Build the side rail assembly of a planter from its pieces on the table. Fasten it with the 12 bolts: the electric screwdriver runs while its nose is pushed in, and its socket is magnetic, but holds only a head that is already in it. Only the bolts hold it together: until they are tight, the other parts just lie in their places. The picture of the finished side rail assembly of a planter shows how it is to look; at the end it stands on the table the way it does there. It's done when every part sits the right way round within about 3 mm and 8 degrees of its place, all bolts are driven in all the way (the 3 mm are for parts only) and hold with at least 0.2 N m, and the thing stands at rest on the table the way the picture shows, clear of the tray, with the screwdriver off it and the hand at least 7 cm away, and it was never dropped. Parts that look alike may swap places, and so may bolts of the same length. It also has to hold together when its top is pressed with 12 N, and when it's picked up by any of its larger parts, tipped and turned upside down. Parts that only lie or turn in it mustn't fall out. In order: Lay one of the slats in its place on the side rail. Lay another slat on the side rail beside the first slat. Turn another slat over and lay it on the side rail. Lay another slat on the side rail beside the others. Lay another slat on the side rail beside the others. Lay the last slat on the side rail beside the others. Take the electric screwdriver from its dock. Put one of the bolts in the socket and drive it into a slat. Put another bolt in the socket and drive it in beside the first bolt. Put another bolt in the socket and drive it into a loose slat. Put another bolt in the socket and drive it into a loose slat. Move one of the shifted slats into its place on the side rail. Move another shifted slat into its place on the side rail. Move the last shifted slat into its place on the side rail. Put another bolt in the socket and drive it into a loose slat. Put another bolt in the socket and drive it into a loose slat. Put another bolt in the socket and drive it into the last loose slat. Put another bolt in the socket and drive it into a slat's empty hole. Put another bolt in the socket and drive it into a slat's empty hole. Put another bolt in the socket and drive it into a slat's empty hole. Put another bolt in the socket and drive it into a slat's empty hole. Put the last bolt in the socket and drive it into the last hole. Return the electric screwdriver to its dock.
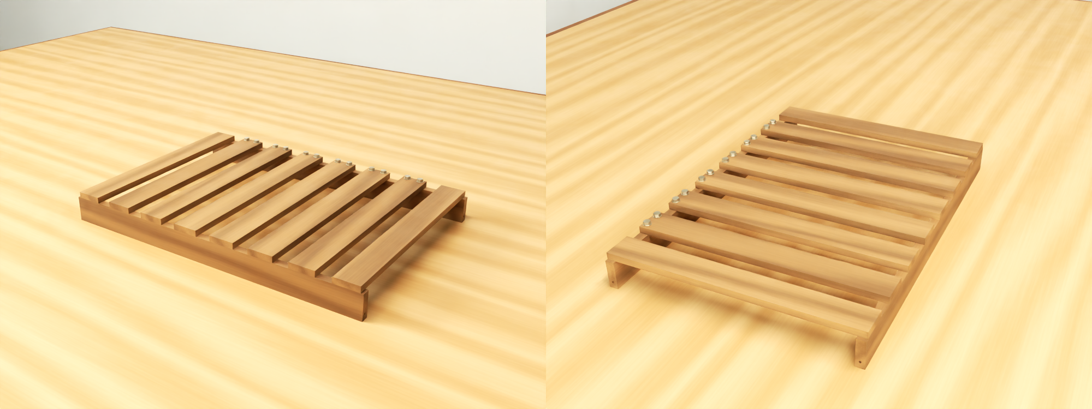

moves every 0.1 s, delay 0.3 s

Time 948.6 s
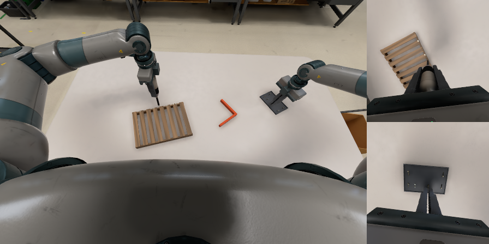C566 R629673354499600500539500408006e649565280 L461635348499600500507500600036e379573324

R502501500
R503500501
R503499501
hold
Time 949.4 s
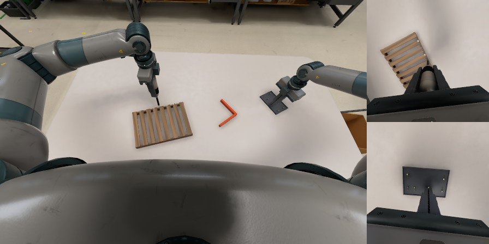C566 R631675355499600499539500408003e648566281 L461635348499600500507500600036e379573324

R498499499
R498500499
R498502498
R498503498
R499503499
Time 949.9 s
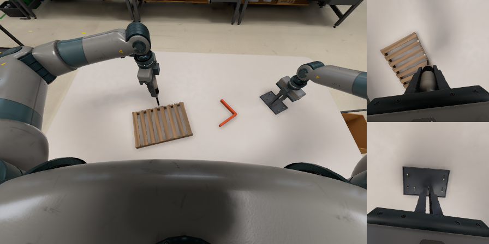C566 R631675355499600499539500408010e648566281 L461635348499600500507500600036e379573324

hold
R499500499500500499497
hold
hold
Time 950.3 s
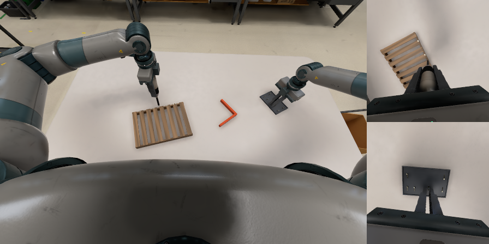C566 R631677355499600499539500408010e648567281 L461635348499600500507500600036e379573324

R499499499500500500497
hold
hold
hold
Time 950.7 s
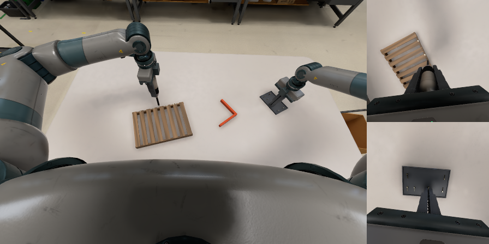C566 R631677355499600499539499408003e648567282 L461635348499600500507500600036e380573324

hold
R500499499501500500507
hold
hold
R499499499500500500500
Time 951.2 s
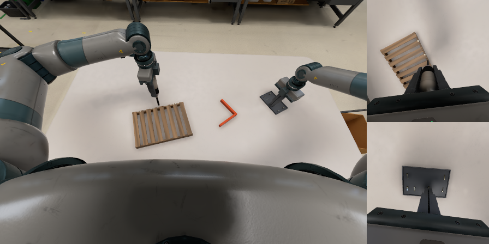C566 R631677355499600499539500408002e648567282 L461635348499600500507500600036e380573324

hold
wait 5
Re498538485
hold
hold
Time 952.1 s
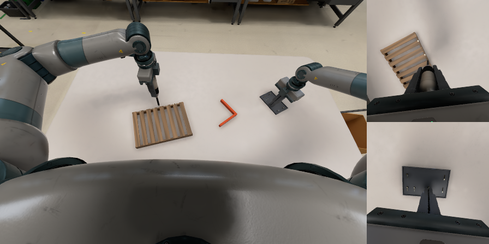C566 R631677355499600500539500408002e648567281 L461635348499600500507500600036e379573324

hold
hold
hold
hold
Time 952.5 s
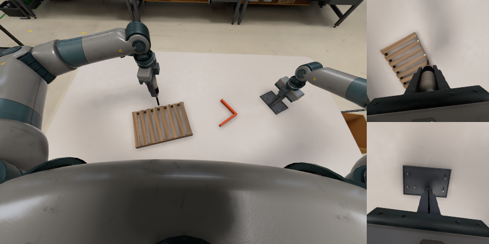C566 R631676355499600500539500408002e648575277 L461634348499600500507500600036e380573324

R500498499
R499496499
R499493499
R498486499
R497475499
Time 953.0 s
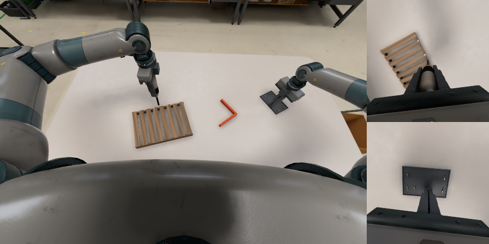C566 R631676355499600499539500408002e648575277 L461635348499600500507500600036e380573324

R485470497500494503500
R464472494501484507500
R444480492502475511500
R430487491503469514500
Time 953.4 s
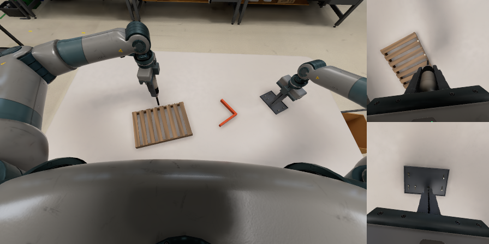C566 R630670355499600500540500408002e649573276 L461635348499600500507500600036e379573324

R426492491505467515500
R426494490506466516500
R427495491508466516500
R429496492509467516500
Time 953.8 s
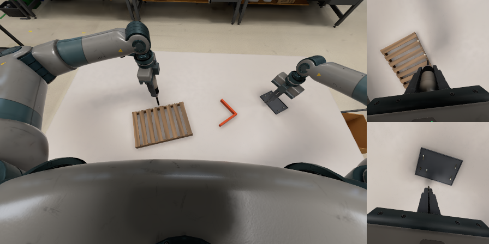C566 R614666353488599500561507421002e650572275 L461635348499600500507500600036e379573324

R428497492511468515500e493511508
R427498491512468515500
R425497490514468515500
R425495489514469515500
